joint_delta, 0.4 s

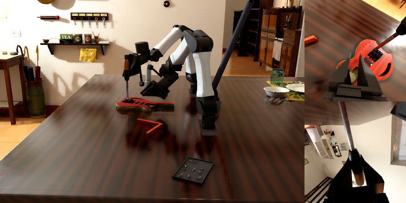R joints 29 11 119 -31 56 -4, 459 22 936, 46 88 -13, -89 46 1, 29. L joints 60 14 118 36 139 -104, 367 76 854, 72 25 -65, 35 -94 3, 24. Camera 263 1599 1262, 4 -96 -28, -100 -4 1

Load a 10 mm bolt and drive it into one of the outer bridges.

R498501502491500500490
